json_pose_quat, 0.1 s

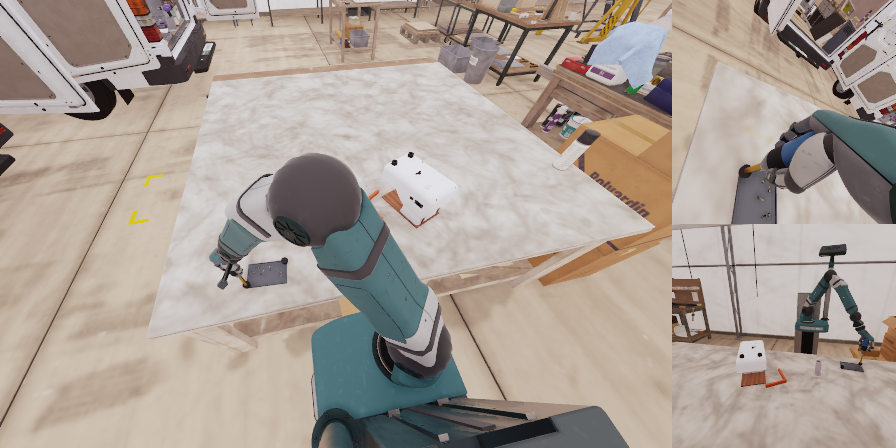R 370 429 141, -1 -8 -100, 56 83 -8, 28, tips 15 26 124, 24 69 125, 6 68 124. Base. Camera 12 160 801, 59 -10 -80, -17 -99 0
{"arm": {"position": [0.370, 0.429, 0.141], "rotation": [0.008, 0.291, 0.956, -0.042], "gripper": 0.028, "thumb": [0.015, 0.026, 0.124], "index": [0.024, 0.069, 0.125], "middle": [0.006, 0.068, 0.124]}, "base": [0.000, 0.000, 0.000]}

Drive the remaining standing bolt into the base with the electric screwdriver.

{"arm": {"position": [0.370, 0.427, 0.146], "rotation": [0.007, 0.291, 0.956, -0.043], "gripper": 0.013, "thumb": [0.018, 0.055, 0.114], "index": [0.022, 0.056, 0.122], "middle": [0.006, 0.056, 0.120]}}
